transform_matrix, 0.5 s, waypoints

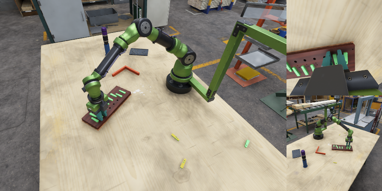R 511 71 795, -1 0 -100, 82 58 -1, 20. Camera 520 583 1430, -29 -63 -72, -91 41 1
matrix: -0.579 0.816 -0.009 0.511 0.816 0.579 -0.004 0.071 0.002 -0.010 -1.000 0.795; gripper: 0.020

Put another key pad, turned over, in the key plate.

matrix: -0.579 0.816 -0.009 0.511 0.816 0.579 -0.004 0.070 0.002 -0.009 -1.000 0.801
